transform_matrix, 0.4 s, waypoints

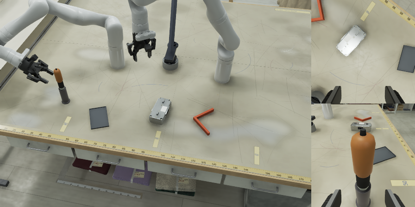R 433 -594 178, 0 85 -53, 100 0 0, 62. L 399 -71 372, 1 2 -100, 58 -82 -1, 62. Camera 1592 258 1328, -68 -15 -72, -21 98 -1
right matrix: 0.002 1.000 -0.003 0.433 0.532 0.002 0.847 -0.594 0.847 -0.004 -0.532 0.178; gripper: 0.062
left matrix: 0.818 0.576 0.006 0.399 0.576 -0.817 0.015 -0.071 0.014 -0.009 -1.000 0.372; gripper: 0.062

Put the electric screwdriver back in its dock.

right matrix: 0.001 1.000 -0.002 0.433 0.529 0.001 0.849 -0.597 0.849 -0.003 -0.529 0.179
left matrix: 0.818 0.575 0.008 0.399 0.575 -0.818 0.015 -0.071 0.015 -0.008 -1.000 0.372
